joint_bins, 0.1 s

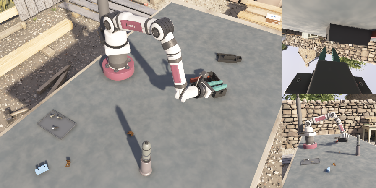R joints 57 67 90 73 85 -1, 457 -278 77, 92 31 -24, -32 95 0, 18. Camera -66 -1007 880, 13 67 -73, 98 -18 0

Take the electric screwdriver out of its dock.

130 126 128 122 128 129 59
